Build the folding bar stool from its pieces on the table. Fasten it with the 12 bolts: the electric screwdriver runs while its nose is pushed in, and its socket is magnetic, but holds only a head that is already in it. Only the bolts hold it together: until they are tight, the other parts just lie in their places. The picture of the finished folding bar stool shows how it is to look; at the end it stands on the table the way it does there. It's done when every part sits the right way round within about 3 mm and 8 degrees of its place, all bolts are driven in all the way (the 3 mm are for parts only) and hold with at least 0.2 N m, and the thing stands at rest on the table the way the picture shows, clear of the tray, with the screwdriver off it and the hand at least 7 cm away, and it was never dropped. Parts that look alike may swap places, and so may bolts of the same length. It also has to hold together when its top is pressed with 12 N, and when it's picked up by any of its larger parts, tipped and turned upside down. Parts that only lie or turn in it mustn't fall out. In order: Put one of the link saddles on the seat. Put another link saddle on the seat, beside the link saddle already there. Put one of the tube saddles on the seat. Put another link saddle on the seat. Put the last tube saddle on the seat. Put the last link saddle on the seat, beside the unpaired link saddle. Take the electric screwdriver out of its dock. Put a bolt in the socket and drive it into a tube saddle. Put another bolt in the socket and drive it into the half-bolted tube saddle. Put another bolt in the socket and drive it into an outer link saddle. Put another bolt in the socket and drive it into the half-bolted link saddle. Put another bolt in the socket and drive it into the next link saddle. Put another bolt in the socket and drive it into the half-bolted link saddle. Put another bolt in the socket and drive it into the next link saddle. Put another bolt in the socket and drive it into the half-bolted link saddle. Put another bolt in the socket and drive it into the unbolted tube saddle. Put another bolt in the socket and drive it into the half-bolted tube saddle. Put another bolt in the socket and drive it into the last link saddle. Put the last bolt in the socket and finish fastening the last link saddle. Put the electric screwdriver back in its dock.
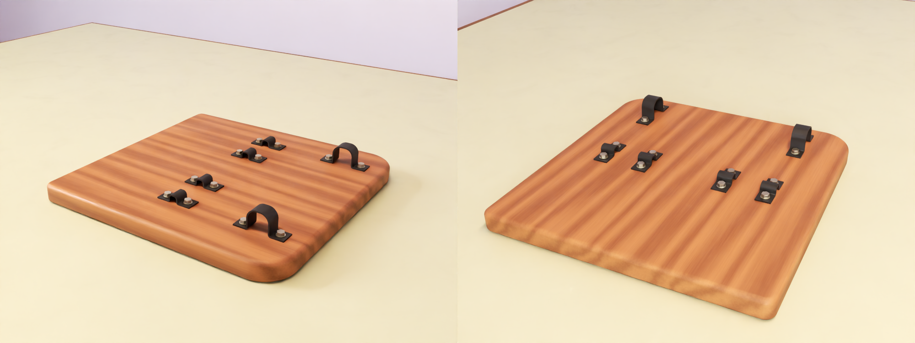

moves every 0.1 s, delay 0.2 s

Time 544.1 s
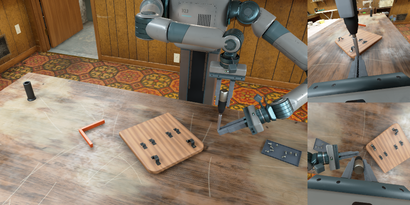C535 R563663479500600500403500526032e489595522 L564700479414551508508499600003e685653530

R500498502500491500500
R500498502500492500500
hold
hold
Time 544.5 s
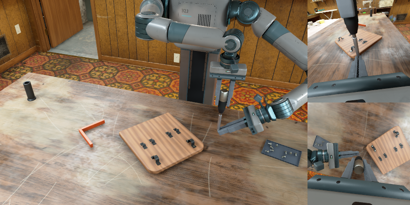C535 R563663479499600500402499520032e489595522 L564700479414551508508499600003e685653530

hold
hold
hold
hold
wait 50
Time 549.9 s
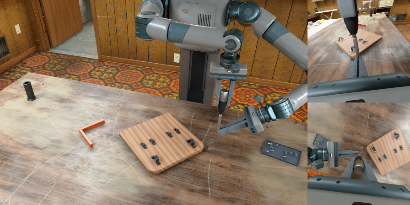C535 R563663479499600500401499515032e489595522 L564700479414551508508499600003e685653530

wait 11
L499499501500500500514
L499499501500500500506
hold
hold
hold
hold
